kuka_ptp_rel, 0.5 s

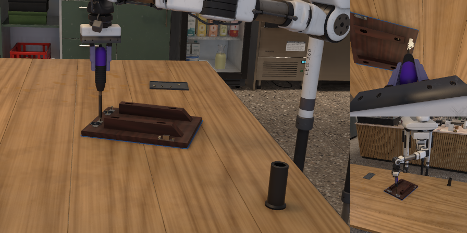R joints 0 100 95 66 79 89 42, 774 -352 188, -1 0 -100, 95 -30 -1, 31. Torso joints 632. Base. Camera 1482 1165 591, -51 -80 -31, -85 53 5

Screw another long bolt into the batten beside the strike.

PTP_REL {A1 -0.04, A2 0.12, A3 -0.02, A4 0.06, A5 -0.14, A6 0.04, A7 -1.34}
GRIP(0.3)
